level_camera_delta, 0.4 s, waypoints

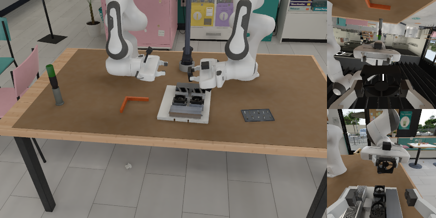R -18 689 1288, 99 -1 -14, -14 0 -99, 75. L 120 704 1253, -98 15 14, -13 11 -99, 53. Camera 939, -2 59 81, 100 3 0

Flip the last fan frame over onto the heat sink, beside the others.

R500500500 L449487522491500518492
